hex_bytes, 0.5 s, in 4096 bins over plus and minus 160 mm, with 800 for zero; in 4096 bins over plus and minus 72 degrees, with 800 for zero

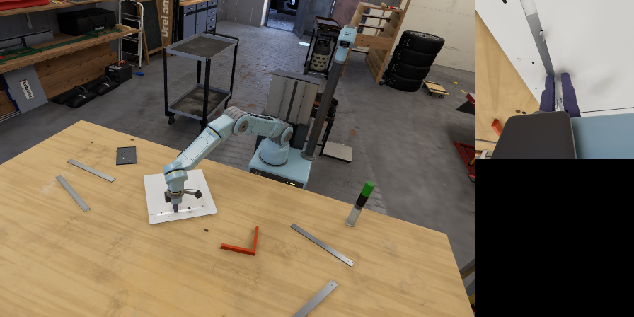R -151 909 852, 0 100 0, -33 0 94, 10. Base. Camera 1691, 7 58 81, 99 -12 0

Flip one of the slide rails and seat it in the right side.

8097EE66B800800800DC6800800800
